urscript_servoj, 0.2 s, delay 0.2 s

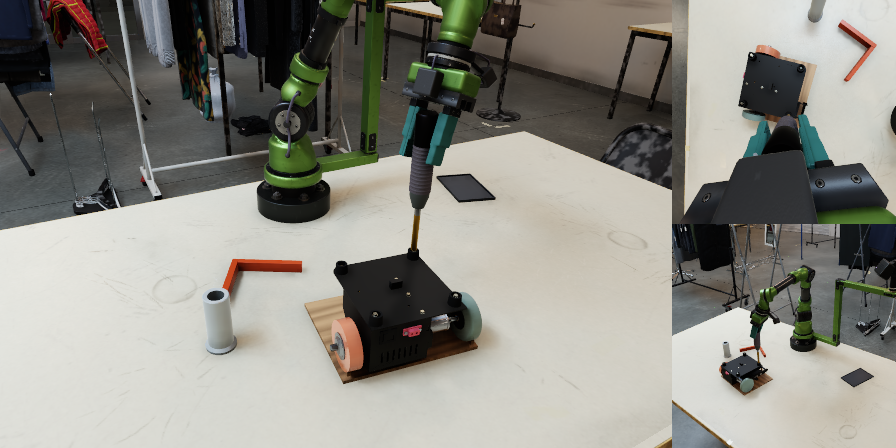R joints -55 20 -54 87 -157 -90 -76, 423 26 278, 11 -33 -94, -96 -29 -2, 38. Camera 999 -427 557, -77 42 -49, 47 88 2
servoj([-0.9580, 0.3460, -0.9354, 1.5134, -2.7391, -1.5779, -1.3206])
rq_move(151)

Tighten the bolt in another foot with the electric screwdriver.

servoj([-0.9590, 0.3470, -0.9351, 1.5264, -2.7466, -1.5633, -1.3239])
rq_move(178)
